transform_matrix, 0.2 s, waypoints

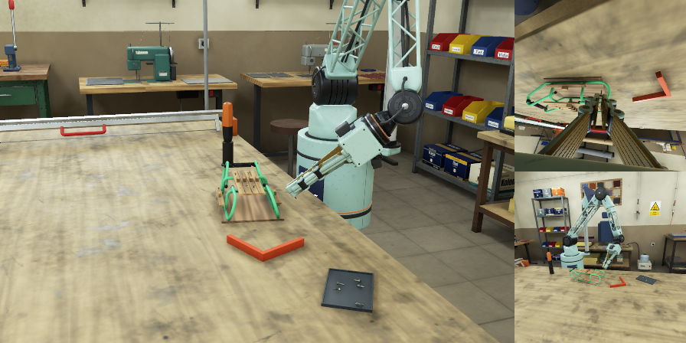R 551 329 98, 52 -57 -64, 74 67 1, 6. Base. Camera 1497 1235 547, -64 -71 -30, -75 66 1
matrix: -0.423 0.744 0.517 0.551 0.478 0.668 -0.570 0.329 -0.770 0.007 -0.638 0.098; gripper: 0.006
base: 0.000 0.000 0.000

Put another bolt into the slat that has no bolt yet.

matrix: -0.309 0.794 0.523 0.535 0.393 0.608 -0.690 0.282 -0.866 -0.007 -0.500 0.104; gripper: 0.000
